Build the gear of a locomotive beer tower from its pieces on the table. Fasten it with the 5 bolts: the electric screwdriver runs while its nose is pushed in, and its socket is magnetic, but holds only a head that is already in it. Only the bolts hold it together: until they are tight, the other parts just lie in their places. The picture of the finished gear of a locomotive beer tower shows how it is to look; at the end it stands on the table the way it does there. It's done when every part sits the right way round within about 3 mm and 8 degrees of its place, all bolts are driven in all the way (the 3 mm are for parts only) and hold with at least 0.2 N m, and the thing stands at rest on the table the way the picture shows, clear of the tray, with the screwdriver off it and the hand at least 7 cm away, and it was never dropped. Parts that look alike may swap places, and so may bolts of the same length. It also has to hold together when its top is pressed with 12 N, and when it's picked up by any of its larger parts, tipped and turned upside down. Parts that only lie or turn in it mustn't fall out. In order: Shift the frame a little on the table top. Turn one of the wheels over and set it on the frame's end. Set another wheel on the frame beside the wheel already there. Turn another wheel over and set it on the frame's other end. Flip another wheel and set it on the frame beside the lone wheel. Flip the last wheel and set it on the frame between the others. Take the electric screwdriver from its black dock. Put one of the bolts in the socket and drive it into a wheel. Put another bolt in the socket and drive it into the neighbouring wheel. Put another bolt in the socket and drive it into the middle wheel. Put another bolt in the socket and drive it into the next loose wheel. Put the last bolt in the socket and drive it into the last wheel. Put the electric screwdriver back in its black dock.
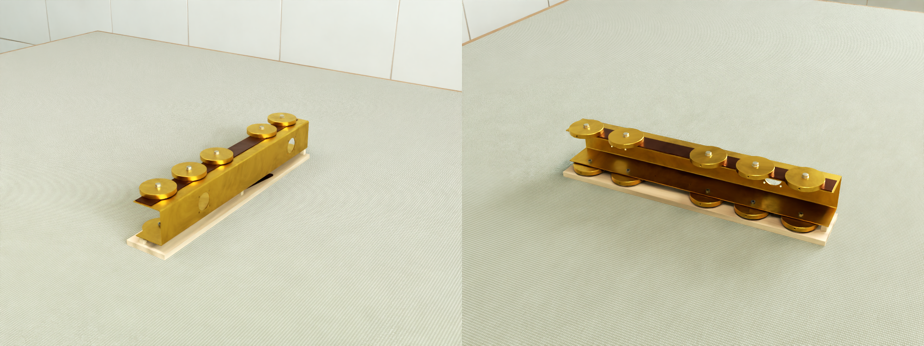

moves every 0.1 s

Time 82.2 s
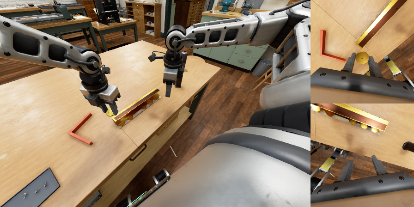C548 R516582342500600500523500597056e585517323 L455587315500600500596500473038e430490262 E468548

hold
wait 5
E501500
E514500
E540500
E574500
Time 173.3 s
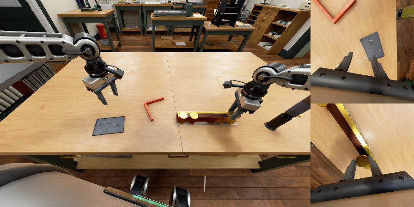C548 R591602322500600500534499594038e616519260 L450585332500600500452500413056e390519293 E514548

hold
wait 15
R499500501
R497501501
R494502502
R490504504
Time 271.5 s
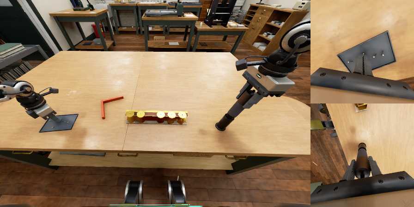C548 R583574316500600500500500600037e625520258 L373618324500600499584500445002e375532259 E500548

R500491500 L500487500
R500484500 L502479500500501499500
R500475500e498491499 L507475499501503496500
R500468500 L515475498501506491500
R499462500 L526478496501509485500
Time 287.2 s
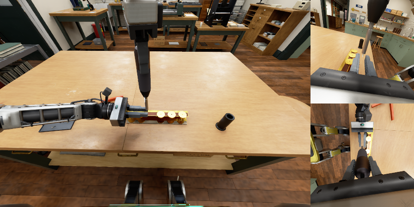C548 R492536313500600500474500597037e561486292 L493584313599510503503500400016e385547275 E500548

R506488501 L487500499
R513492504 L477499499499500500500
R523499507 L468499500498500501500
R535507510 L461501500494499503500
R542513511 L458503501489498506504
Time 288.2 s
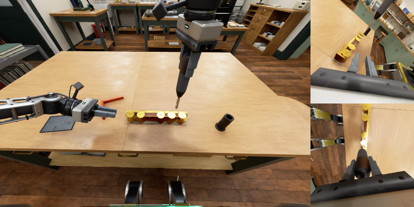C548 R525546322499600501474499597037e590495289 L457589315594534504519458411020e374534258 E500548

R529520507 L460508504472488514503
R518517505 L460507504473487515500
R509514502 L460508504474485515497e497498489
R502509500 L460508505475483514500
R500505500 L461508505475482514500
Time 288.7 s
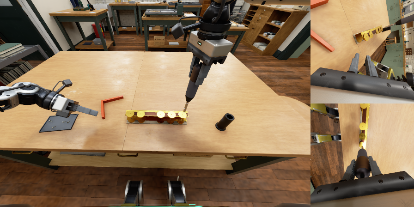C548 R534554324500600500474500597037e597500287 L436592317580560503553432449020e372530252 E500548

R500501500 L461506505477481515500
L460506504478480515500
L460506503479478514500
L460507503480477515500
L460507504482476515505
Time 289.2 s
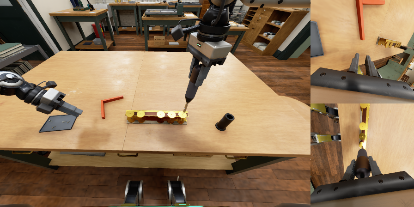C548 R534555324500600500474500597037e597501287 L414596319560580502580440503020e372528250 E500548

L460506504484475515500e500502500
Re499498499 L459506504485474515500
L458506503486473515497e500500502
L459505503488473515500
L459506503490473515500
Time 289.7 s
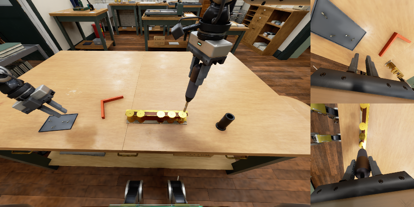C548 R534554324500600500474500597037e596500287 L392598321534594501578471555022e372528250 E500548

L459504504492472515500
L459505503493472515500
L460505503494472515500
L464508503496474513505
L472514502498480511500
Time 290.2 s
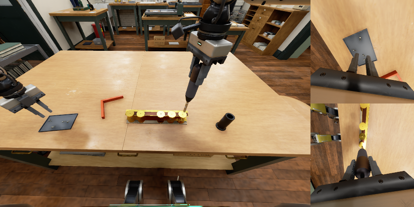C548 R534554324500600500474500597037e596500287 L371601323508600500545496589026e373527253 E500548

L480520501499486508500
L489523501499492504497
L495522501500497502500
L498516500
L500509499
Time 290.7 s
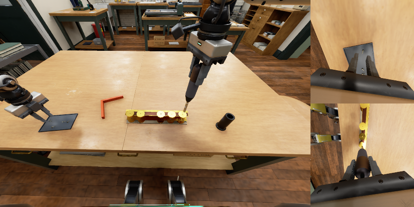C548 R534554324500600500474500597037e596500287 L365612324500600500532500595024e374529257 E500548

L500504500500500500500
L500501500
hold
hold
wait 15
R499499500
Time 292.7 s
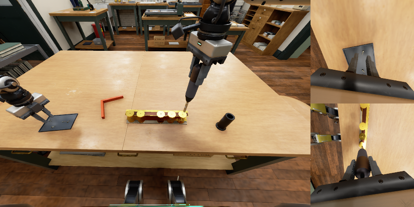C548 R534554324500600500474500597037e596500287 L365612323500600500532500595024e374529258 E500548

R498500500
R497501500
R497501500
R497501500
R498501500
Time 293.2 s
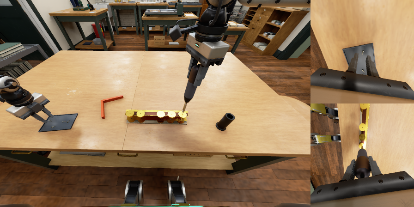C548 R533555325500600500474500597037e596500288 L365612323500600500532500595024e374529258 E500548

R499501500
hold
R501500499
hold
hold
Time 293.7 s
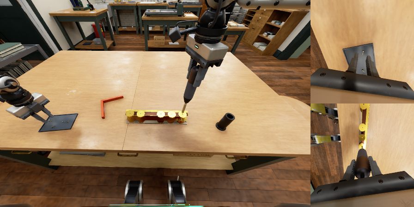C548 R533556325500600501474499597037e596500288 L365613324500600500532500595024e374529258 E500548

R500500500
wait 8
R500499500
hold
R500498500
R500498499
R500498498
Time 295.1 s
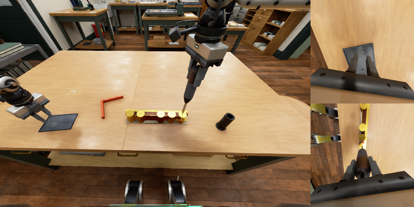C548 R533556324500600500474500597037e596500288 L365612323500600500532500595024e374529258 E500548

R500498498
R500498498
R500499499
R500500499
R501501500
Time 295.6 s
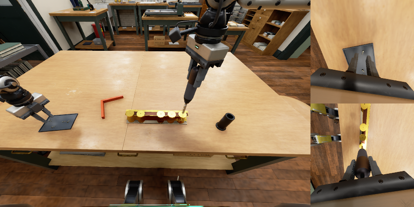C548 R533556324500600500474500597037e596500288 L365612323500600500532500595024e374529258 E500548

hold
R500499500
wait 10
R500499500
R500501500
R500502500
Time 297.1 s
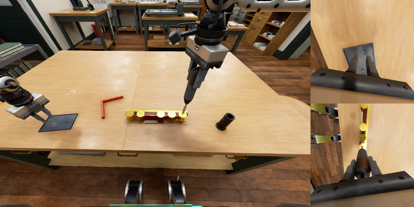C548 R533557324500600500474500597037e596501288 L365612323500600500532500595024e374529258 E500548

R500501500
R500500500
R499500500
R498500499
R496500498
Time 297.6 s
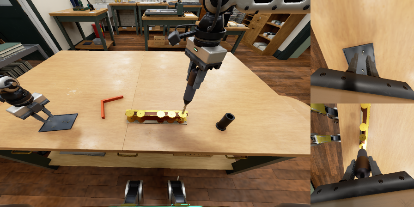C548 R533558324500600501474500597037e596501288 L365612324500600500532500595024e374529258 E500548

hold
R499500499
R502500500
R504500500
R503500501
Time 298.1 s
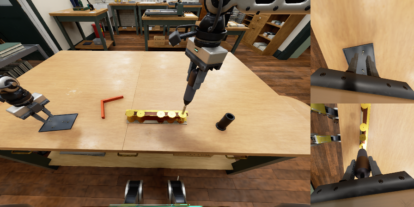C548 R533558323499600501474499597037e596501288 L365613323500600500532500595024e374529258 E500548

R500499501
R497499501
R496499501
hold
R500500500
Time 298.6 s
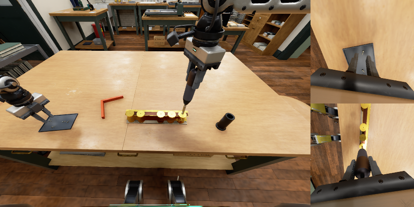C548 R532558324501600500474500597037e595501289 L365613323500600500532500595024e374529258 E500548

R501500499
hold
hold
R500500500
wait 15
R500501500
R500502500
R500503500
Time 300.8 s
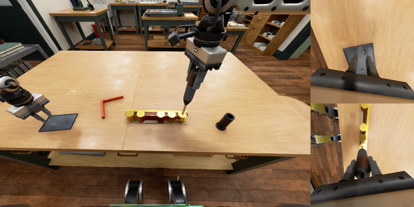C548 R533558324500600500474500597037e596501288 L365612324500600500532500595024e374529258 E500548

R500504500
R500504500
R500505500e500499500
R500505500
R500505500
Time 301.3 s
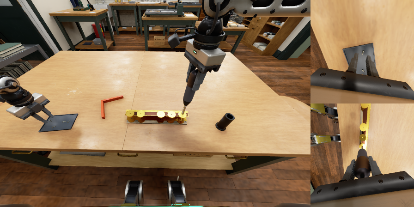C548 R533559324500600501474499597037e596501288 L365613324500600500532500595024e374529258 E500548

R500506500
R500506500
R500507500
hold
hold
